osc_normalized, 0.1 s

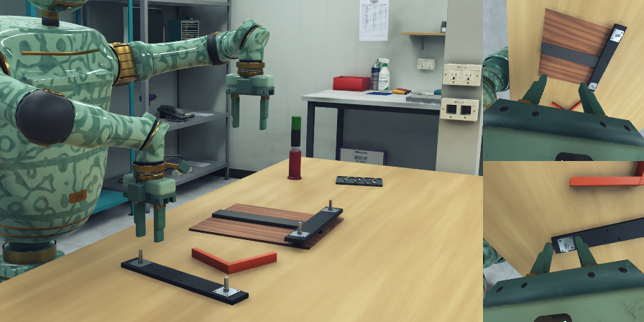R 390 -57 69, 0 1 -100, 98 -21 0, 44. L 440 311 258, 0 0 -100, 100 4 0, 62. Base. Camera 1165 -1198 502, -43 88 -20, 89 45 2

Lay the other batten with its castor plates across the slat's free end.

[0.005, 0.000, 0.014, 0.000, 0.000, 0.014, -0.45, 0.000, 0.000, 0.000, 0.000, 0.000, 0.000, -0.13, 0.000, 0.000, 0.000]
